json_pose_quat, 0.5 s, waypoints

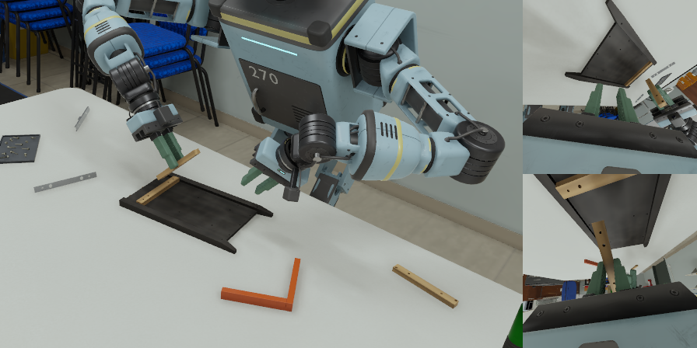R 501 19 883, 2 71 -71, -99 -7 -10, 15. L 441 188 873, 0 -66 -75, 55 -63 55, 26. Base. Camera 1223 771 1461, -70 -51 -50, -62 78 8
{"right": {"position": [0.501, 0.019, 0.883], "rotation": [0.293, -0.688, 0.616, 0.247], "gripper": 0.015}, "left": {"position": [0.441, 0.188, 0.873], "rotation": [0.336, 0.898, 0.267, -0.101], "gripper": 0.026}, "base": [0.000, 0.000, 0.000]}

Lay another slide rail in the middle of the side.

{"right": {"position": [0.490, 0.029, 0.868], "rotation": [0.211, -0.909, 0.354, 0.065], "gripper": 0.000}, "left": {"position": [0.413, 0.253, 0.875], "rotation": [0.150, 0.988, 0.047, -0.009]}}
